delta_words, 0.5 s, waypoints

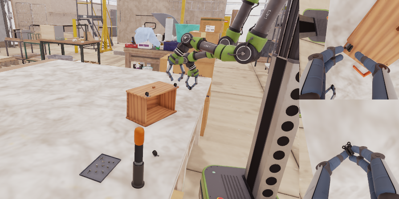R 353 509 1673, -8 100 -3, -99 -8 14, 1, tips 0 -9 146, 12 13 147, -12 6 145. L 173 339 1278, 5 100 -7, -99 6 15, 26, tips 0 22 145, 12 -21 146, -12 -21 147. Base. Camera 565, 1 35 94, 100 -4 0

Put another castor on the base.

R left 40 up 27 near 40 ccw 16 close 1t500505498i500492497m500500500 L right 22 up 14 near 31 open 1t500500500i500501500m500500500 B500500500
